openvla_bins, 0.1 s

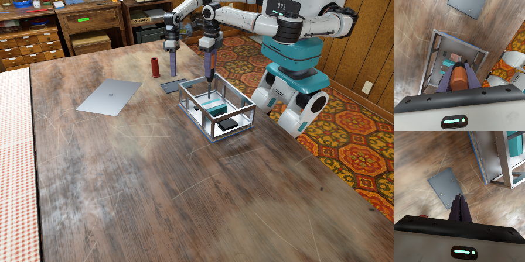R -119 -293 1385, 0 90 43, -13 42 -90, 2. L 59 -262 1203, 0 77 64, 51 -55 66, 34. Base. Camera 1522, 0 -76 -65

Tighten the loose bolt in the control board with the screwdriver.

130 122 126 119 152 134 1 123 133 121 129 128 128 47 128 128 128
